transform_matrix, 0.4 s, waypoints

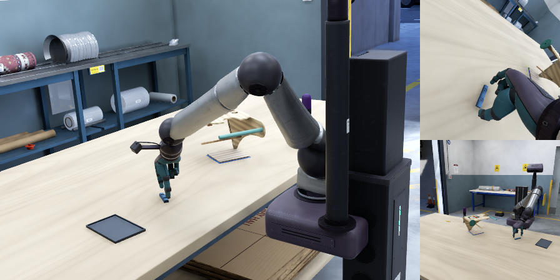R 496 159 32, 0 0 -100, 82 -57 0, 48, tips 15 4 124, 15 90 125, 7 43 74, -10 40 66, -21 39 59. Base. Camera -556 1250 622, 60 -75 -28, -79 -60 -6
matrix: 0.574 0.819 0.000 0.496 0.819 -0.574 0.004 0.159 0.003 -0.002 -1.000 0.032; gripper: 0.048; thumb: 0.015 0.004 0.124; index: 0.015 0.090 0.125; middle: 0.007 0.043 0.074; ring: -0.010 0.040 0.066; little: -0.021 0.039 0.059
base: 0.000 0.000 0.000

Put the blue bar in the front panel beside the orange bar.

matrix: 0.567 0.824 -0.001 0.500 0.824 -0.567 0.003 0.161 0.002 -0.002 -1.000 0.018; little: -0.021 0.039 0.060
